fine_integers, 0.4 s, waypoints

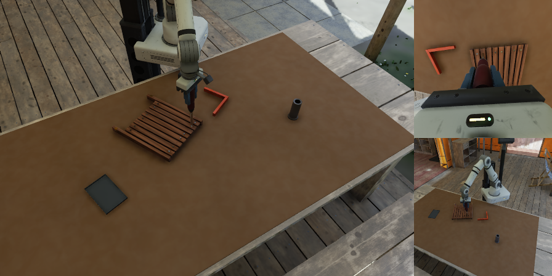R 272 -453 959, 0 0 -100, -30 -95 0, 34. Base. Camera 570 -1311 1849, -16 60 -78, 96 27 1
27167,-45319,95950,-31010,4844,33,3430,0,0,0

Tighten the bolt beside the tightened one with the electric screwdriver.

26910,-45270,94937,-31001,4850,42,0,0,3,-3
